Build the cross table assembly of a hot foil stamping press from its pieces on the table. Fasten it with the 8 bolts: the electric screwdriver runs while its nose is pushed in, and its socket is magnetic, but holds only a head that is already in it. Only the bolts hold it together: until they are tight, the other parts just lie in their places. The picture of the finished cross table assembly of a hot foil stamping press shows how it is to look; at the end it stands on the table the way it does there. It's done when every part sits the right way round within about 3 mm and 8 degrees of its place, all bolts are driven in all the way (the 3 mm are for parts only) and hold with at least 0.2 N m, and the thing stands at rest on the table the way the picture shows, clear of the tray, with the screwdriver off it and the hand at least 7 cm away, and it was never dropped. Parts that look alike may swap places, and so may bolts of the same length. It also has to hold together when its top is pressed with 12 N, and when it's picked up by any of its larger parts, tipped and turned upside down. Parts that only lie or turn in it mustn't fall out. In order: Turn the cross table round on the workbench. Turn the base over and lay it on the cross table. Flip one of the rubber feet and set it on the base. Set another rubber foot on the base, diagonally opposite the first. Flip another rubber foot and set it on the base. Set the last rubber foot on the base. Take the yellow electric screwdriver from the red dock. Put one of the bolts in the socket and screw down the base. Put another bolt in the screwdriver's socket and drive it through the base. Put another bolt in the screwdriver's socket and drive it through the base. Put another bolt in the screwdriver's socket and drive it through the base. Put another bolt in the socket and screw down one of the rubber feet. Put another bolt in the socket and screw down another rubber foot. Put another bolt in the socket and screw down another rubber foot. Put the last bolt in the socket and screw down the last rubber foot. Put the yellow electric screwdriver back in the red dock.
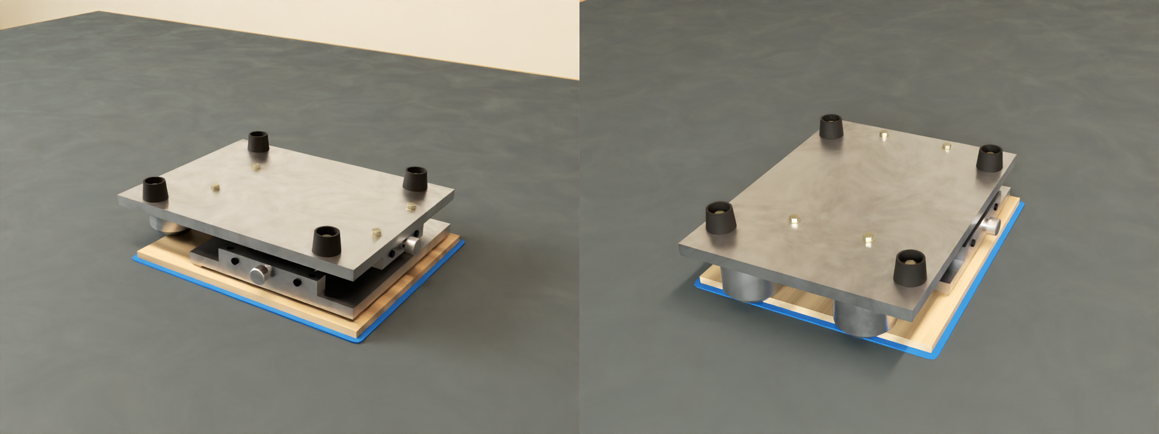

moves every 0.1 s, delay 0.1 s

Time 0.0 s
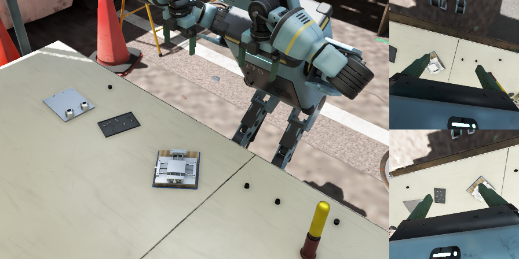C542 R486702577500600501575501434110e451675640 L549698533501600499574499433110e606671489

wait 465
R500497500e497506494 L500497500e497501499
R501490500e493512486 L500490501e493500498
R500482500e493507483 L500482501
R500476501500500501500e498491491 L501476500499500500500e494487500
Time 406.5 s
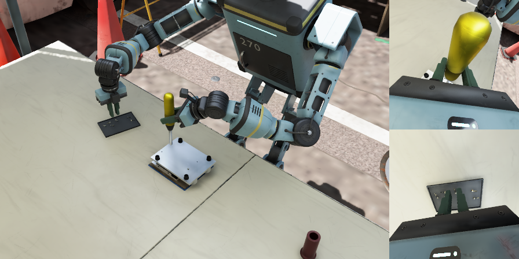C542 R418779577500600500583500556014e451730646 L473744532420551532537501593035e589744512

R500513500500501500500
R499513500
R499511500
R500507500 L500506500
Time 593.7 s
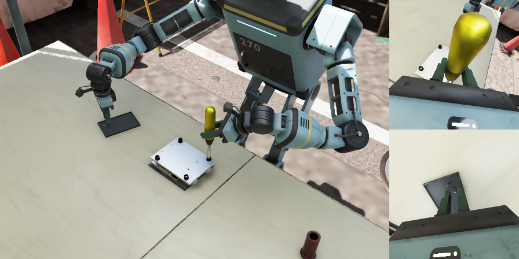C542 R413781570501600499461501592016e451728638 L507744513420551532538501592035e625739502

R503512502
R500509500 L500505500
hold
R500502499
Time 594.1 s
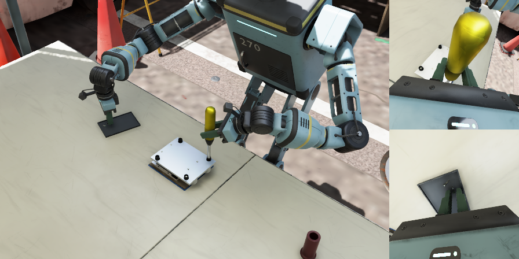C542 R414785571501600499461501592013e452729639 L507744513420551532538501592035e625739502

R500501499500500500493
L500505500499500499500
hold
hold
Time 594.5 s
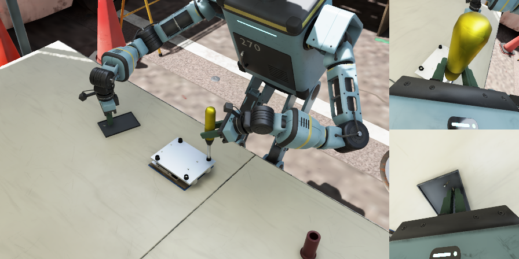C542 R414786571501600499461501592006e452729638 L507744513420551532538501593035e625739502

hold
R500500500
R500499500
R501499500
R502498501
R503499502
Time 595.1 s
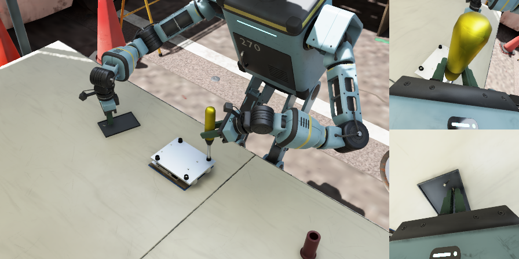C542 R415785571501600499461501592006e452729639 L507744513420551532538501593035e625739502

R504500502
R504501501
R502501500
hold
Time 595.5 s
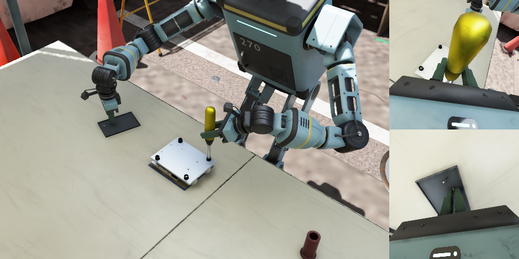C542 R416785572501600499461501592006e452730640 L507744513420551532538501593035e625739502

R500501500500500500505
hold
L501505500
R499498499
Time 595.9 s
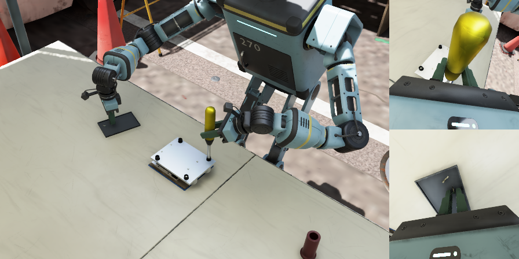C542 R416785572501600499461501592011e452730641 L507744513420551532538501593035e625739502

R498495498
R496490498
R494486498
R493487498 L500505500
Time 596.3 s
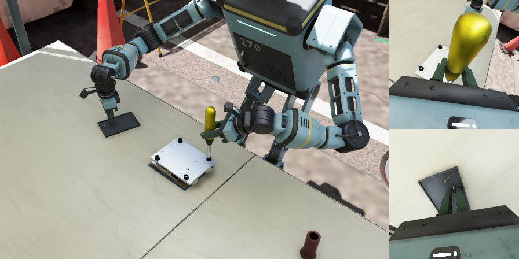C542 R415782571501600499461501592011e451729640 L507744513420551532538501593035e625739502

R494492497
R496496498
hold
R500500500
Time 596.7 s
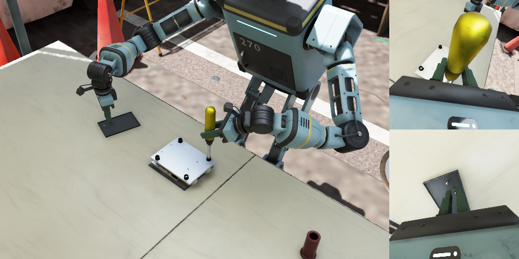C542 R413779570501600499461501592011e450727638 L507744513420551532538501593035e625739502

hold
hold
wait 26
R499501500500500500497
R499503500
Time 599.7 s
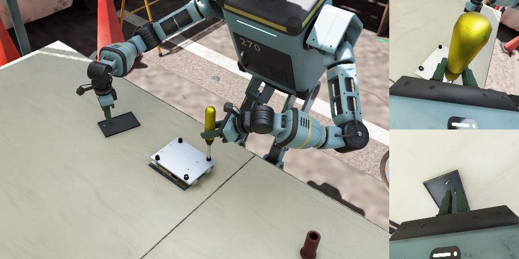C542 R413779571501600499461501592011e450727638 L507744513420551532538501593035e625739502

R499507500500499500500
R500511500
R501514500500499500500
R500513500
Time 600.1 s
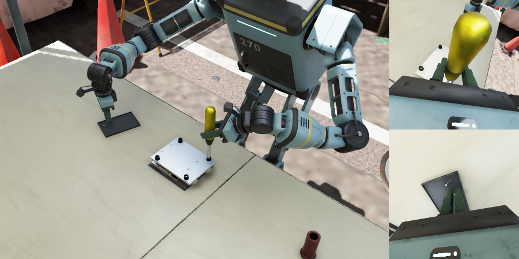C542 R413781571501600499461501592006e451727638 L507744513420551532538501593035e625739502

R500509500
R500505499
R500504499
hold
